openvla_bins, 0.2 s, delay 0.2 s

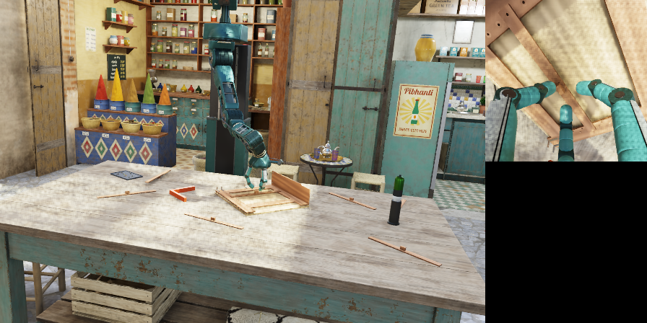R 71 112 1898, -6 96 29, -55 21 -81, 33, tips 0 -25 152, 21 12 152, -22 13 152. Base. Camera 605, 5 -97 -23

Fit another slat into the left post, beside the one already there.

103 128 110 121 164 145 57 128 128 128 128 128 128 128 128 128 128 128 128
